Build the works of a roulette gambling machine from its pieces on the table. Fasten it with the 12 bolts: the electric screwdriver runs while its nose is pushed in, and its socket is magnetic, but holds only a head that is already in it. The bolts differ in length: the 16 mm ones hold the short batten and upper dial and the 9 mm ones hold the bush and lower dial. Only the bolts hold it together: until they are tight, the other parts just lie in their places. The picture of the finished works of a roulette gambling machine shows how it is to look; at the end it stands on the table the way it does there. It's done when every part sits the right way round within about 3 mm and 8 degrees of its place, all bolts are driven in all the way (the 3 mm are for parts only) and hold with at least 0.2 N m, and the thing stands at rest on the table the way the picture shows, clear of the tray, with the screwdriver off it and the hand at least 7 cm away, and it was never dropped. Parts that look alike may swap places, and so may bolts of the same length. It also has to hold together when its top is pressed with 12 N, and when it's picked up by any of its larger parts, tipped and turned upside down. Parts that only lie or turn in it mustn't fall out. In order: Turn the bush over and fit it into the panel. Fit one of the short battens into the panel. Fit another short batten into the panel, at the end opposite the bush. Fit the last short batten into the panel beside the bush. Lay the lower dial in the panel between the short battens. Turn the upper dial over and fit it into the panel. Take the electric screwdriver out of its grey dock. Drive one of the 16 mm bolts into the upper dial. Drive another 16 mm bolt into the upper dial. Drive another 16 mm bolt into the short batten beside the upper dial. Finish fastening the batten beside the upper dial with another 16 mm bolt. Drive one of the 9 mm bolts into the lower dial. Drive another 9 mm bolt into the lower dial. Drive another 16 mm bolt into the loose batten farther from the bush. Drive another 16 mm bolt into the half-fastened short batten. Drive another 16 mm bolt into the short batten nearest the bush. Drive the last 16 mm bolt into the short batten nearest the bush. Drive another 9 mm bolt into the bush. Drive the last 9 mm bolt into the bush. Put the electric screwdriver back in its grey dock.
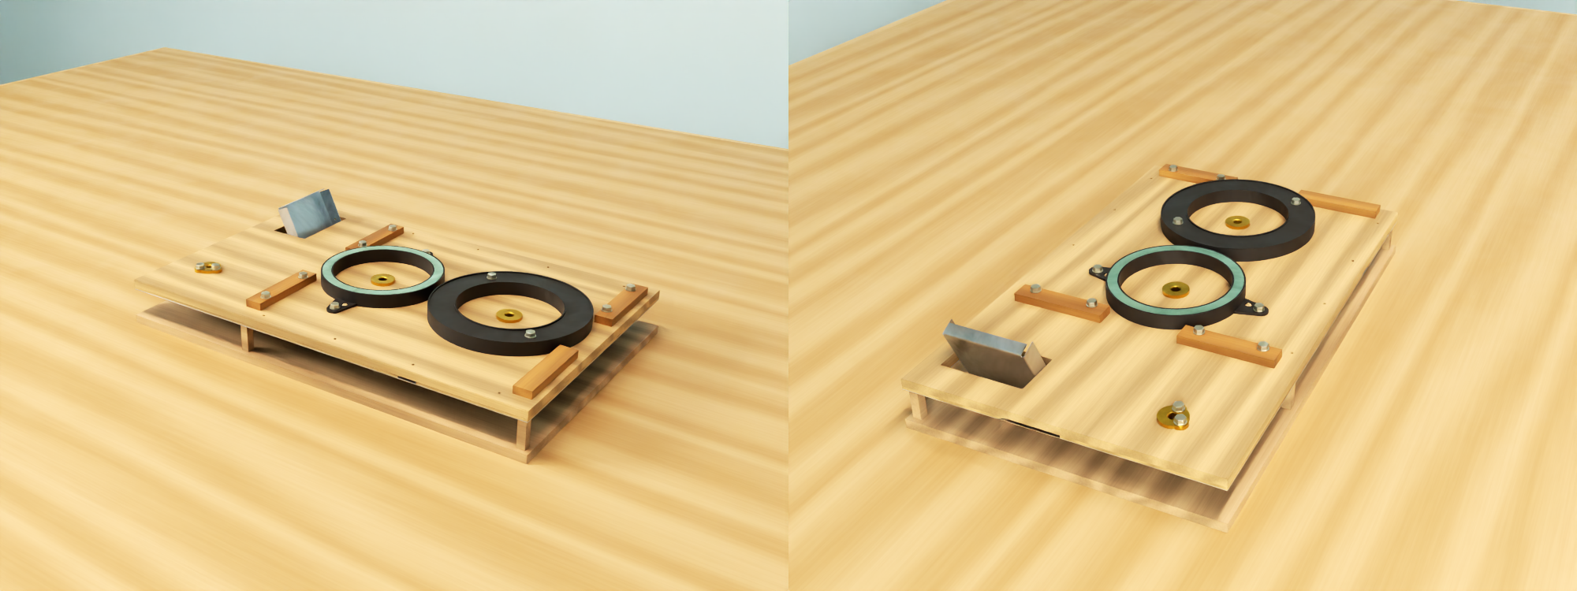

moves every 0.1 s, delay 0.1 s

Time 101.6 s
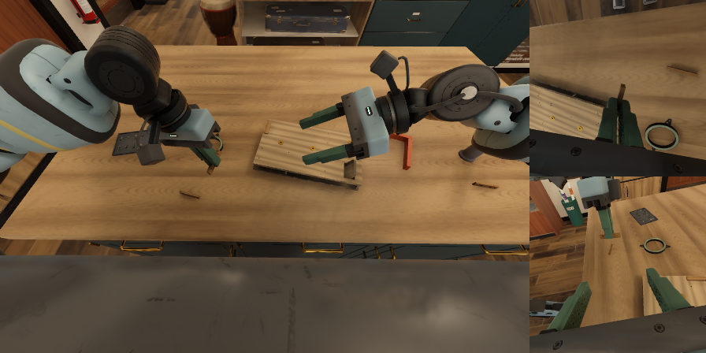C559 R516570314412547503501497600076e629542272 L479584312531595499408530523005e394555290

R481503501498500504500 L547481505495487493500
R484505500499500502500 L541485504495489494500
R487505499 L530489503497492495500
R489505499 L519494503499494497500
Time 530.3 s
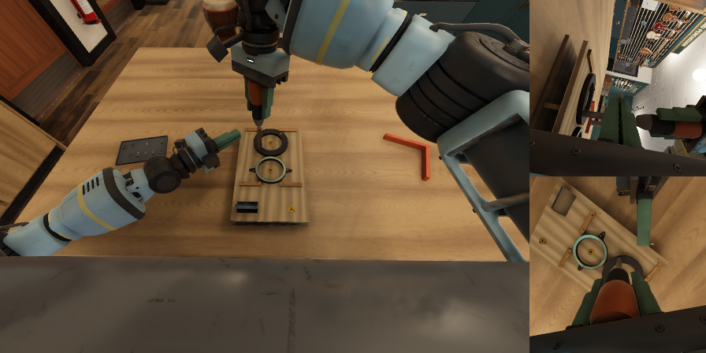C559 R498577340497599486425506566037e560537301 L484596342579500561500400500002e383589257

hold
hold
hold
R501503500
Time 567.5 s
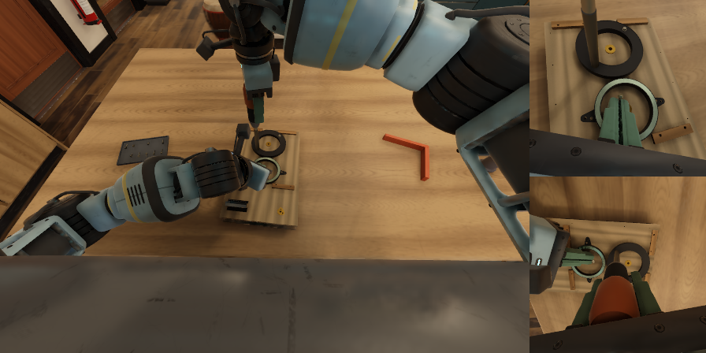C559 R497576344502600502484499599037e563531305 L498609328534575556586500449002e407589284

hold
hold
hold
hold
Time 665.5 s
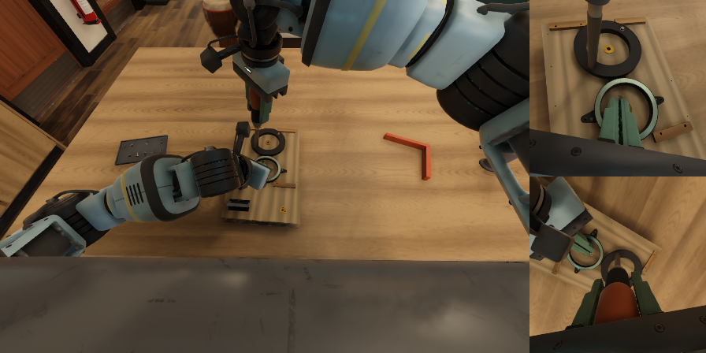C559 R498576337494600507440491579037e570531300 L500609323534575557586500450002e409590278

hold
hold
hold
hold
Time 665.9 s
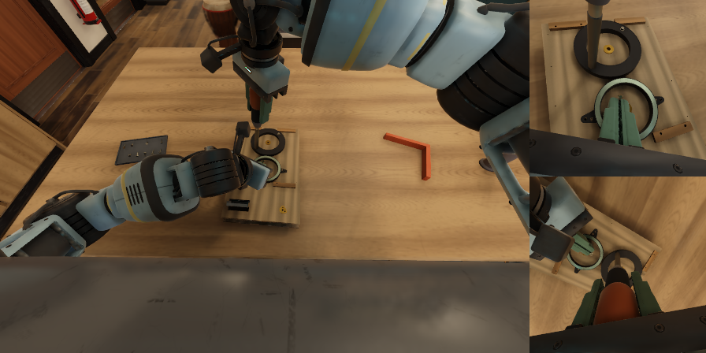C559 R498576337494600507440491579037e571531300 L500609323534575557586500450002e409590278

hold
hold
hold
hold
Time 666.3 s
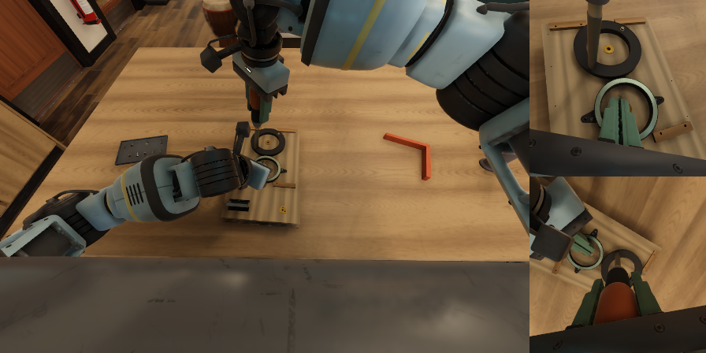C559 R498576337494600507440490579037e570531300 L500609323534575557586500450002e409590278

hold
hold
hold
hold
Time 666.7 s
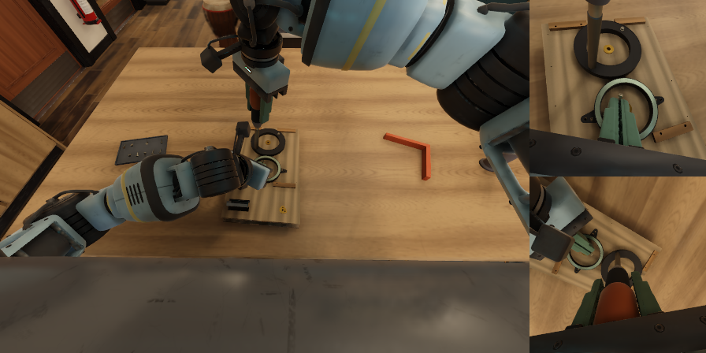C559 R498576337494600507440491579037e570531300 L500609323534575557586500450002e409590279

R500502501
R500501501
hold
R500502500
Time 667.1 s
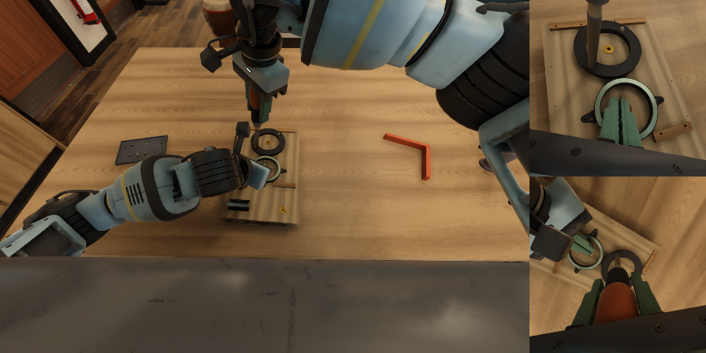C559 R498576337494600507440491579037e570531301 L500609323534575557586500450002e409590279

R500501500
hold
hold
hold
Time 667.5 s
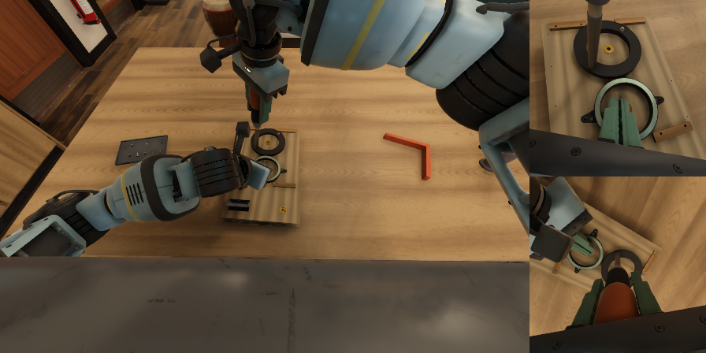C559 R498576337494600507440491579037e570531301 L500609323534575557586500450002e409590279

hold
hold
hold
hold
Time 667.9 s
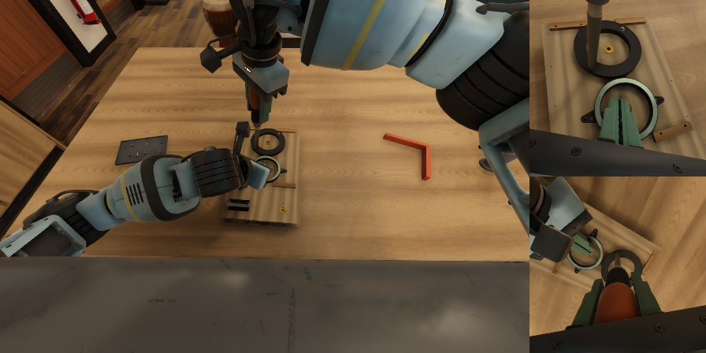C559 R498576337494600507440491579037e570531300 L500609323534575557586500450002e409590279

hold
hold
hold
hold
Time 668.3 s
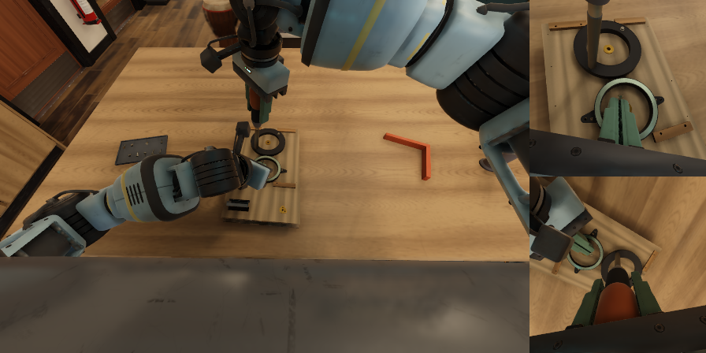C559 R498576337494600507440491579037e570531300 L500609323534575557586500450002e409590279

hold
hold
hold
hold
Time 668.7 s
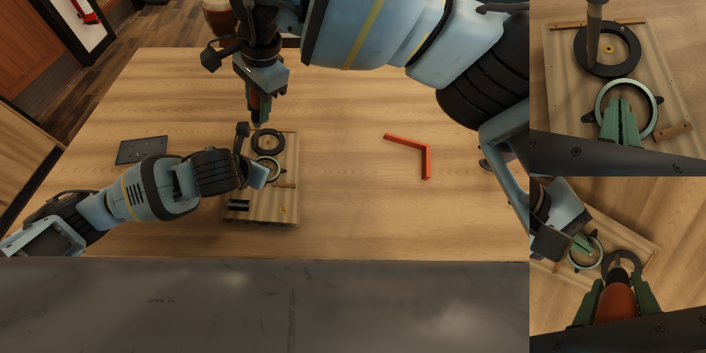C559 R498576337494600507440491579037e570531300 L500609323534575557586500450002e409590279

hold
hold
hold
hold
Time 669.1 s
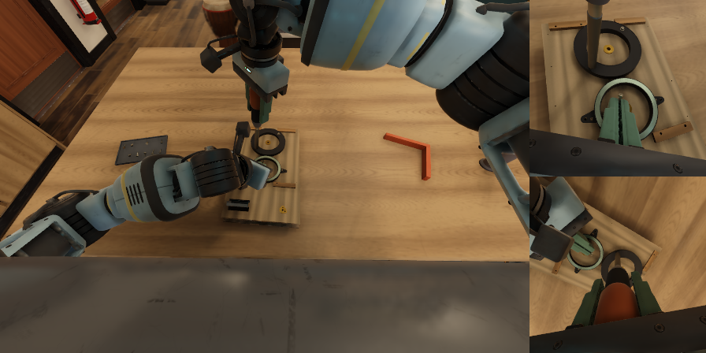C559 R498576337494600507440491579037e570531300 L500609323534575557586500450002e409590279

hold
hold
hold
hold
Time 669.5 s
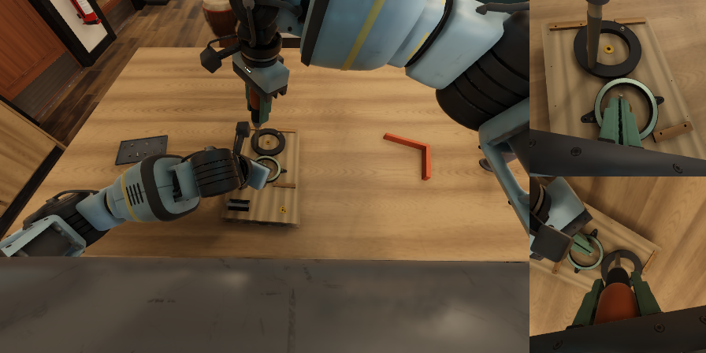C559 R498576337494600507440491579037e570531300 L500609323534575557586500450002e409590279

hold
hold
hold
hold
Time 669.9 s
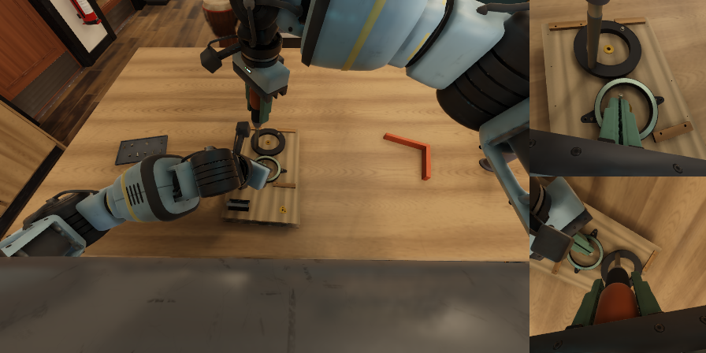C559 R498576337494600507440491579037e570531300 L500609323534575557586500450002e409590279

hold
hold
hold
hold
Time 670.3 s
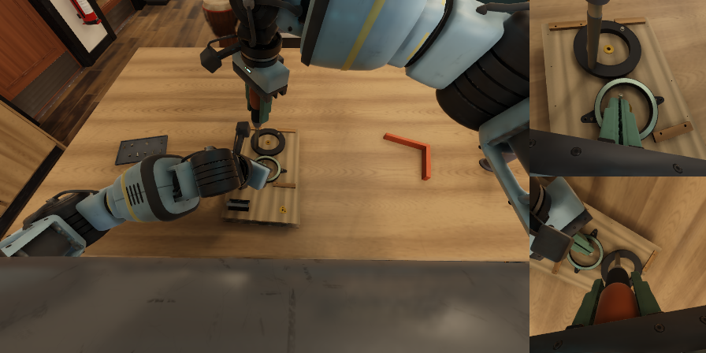C559 R498576337494600507440491579037e570531300 L500609323534575557586500450002e409590279

hold
hold
hold
hold
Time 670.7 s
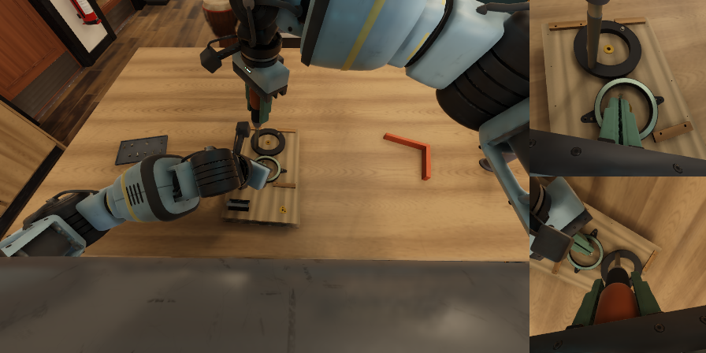C559 R498576337494600507440491579036e570531300 L500609323534575557586500450002e409590279

hold
hold
hold
hold
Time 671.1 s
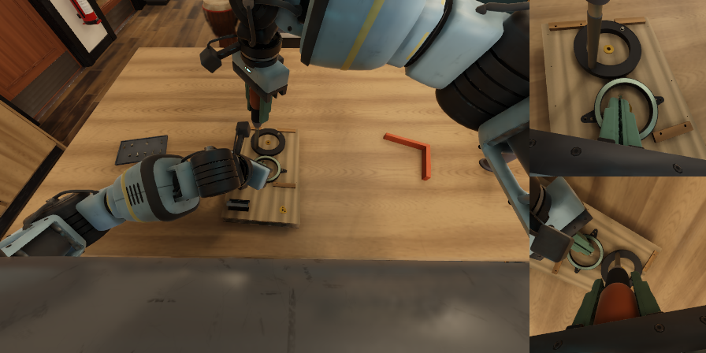C559 R498576337494600507440491579036e570531300 L500609323534575557586500450002e409590279

hold
hold
hold
hold
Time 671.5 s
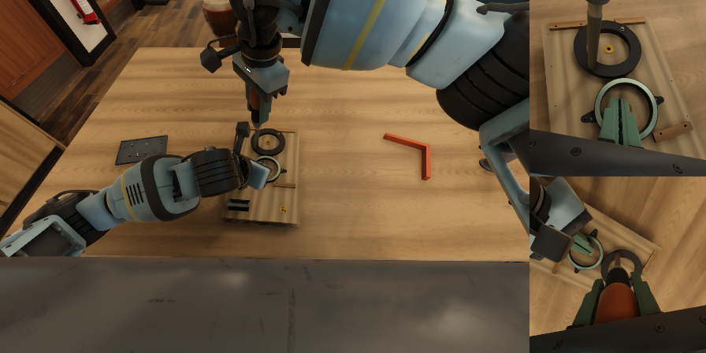C559 R498576337494600507440491579036e570531300 L500609323534575557586500450002e409590279

hold
hold
hold
hold
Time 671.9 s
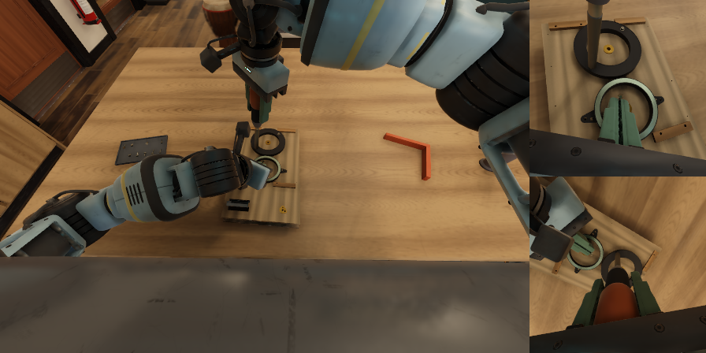C559 R498576337494600507440491579037e570531300 L500609323534575557586500450002e409590279

hold
hold
hold
hold
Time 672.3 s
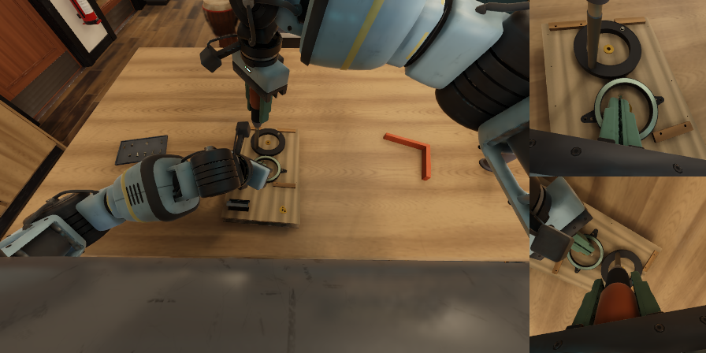C559 R498576337494600507440491579037e570531300 L500609323534575557586500450002e409590279

L498512499
L498513499
hold
L498514499
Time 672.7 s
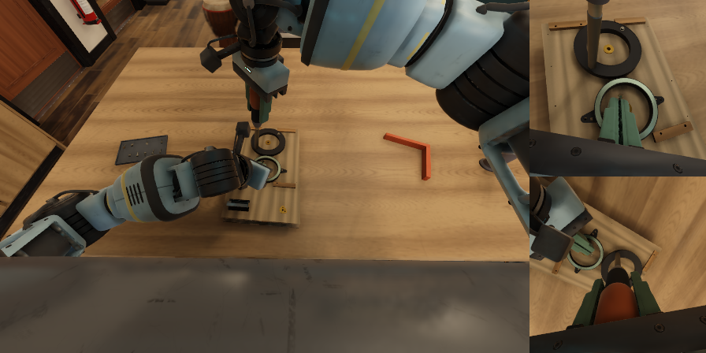C559 R498576337494600507440491579037e570531301 L500609323534575557586500450002e409590279

L498515499
hold
hold
hold
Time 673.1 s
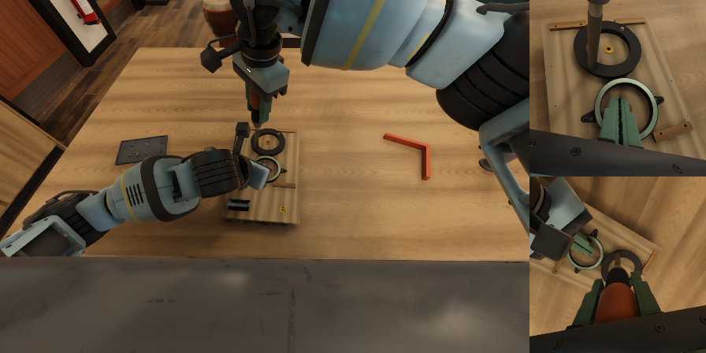C559 R498576337494600507440491579036e570531301 L500609323534575557586500450002e408591279

hold
hold
hold
hold
